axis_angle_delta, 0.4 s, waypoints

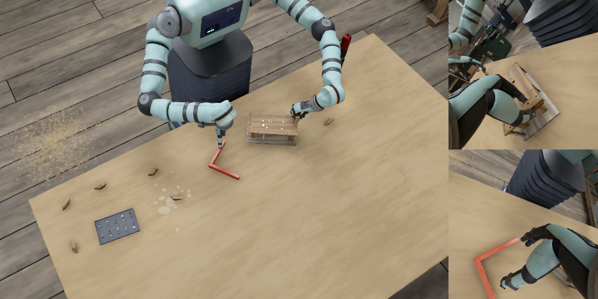R 506 -239 125, 31 -22 -92, -74 55 -38, 71, tips 13 -2 104, 20 81 105, 5 81 105. L 556 90 89, -5 1 -100, 57 82 -2, 5, tips 13 -27 104, 13 -52 105, 5 -38 53. Base. Camera 1254 -688 1492, -44 27 -86, 53 85 0

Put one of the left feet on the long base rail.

right position: 0.0 0.0 0.0; gripper: 7.1; thumb: 0.0 -0.1 0.0; index: 0.0 0.1 0.1; middle: 0.0 0.1 -0.1
left position: 0.1 0.0 -0.3; rotation: 0.54 0.19 0.82 0.1; gripper: 0.0; thumb: 0.1 -0.9 -0.2; index: 0.1 0.8 -0.2
